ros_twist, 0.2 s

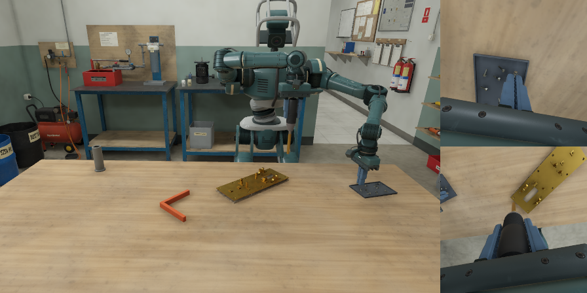R 488 1 1049, 0 0 -100, 5 -100 0, 37. L 552 286 792, 0 0 -100, -99 -13 0, 2. Base. Camera 1585 -283 1347, -93 1 -37, 0 100 0

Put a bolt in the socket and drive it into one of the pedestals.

right_twist: {linear: {x: 0.000, y: 0.000, z: 0.000}, angular: {x: 0.00, y: 0.00, z: 0.00}}
right_gripper: {position: 0.027}
left_twist: {linear: {x: -0.017, y: -0.084, z: 0.149}, angular: {x: -0.47, y: -0.04, z: -0.13}}
left_gripper: {position: 0.000}
cmd_vel: {linear: {x: 0.000, y: 0.000}, angular: {z: 0.00}}
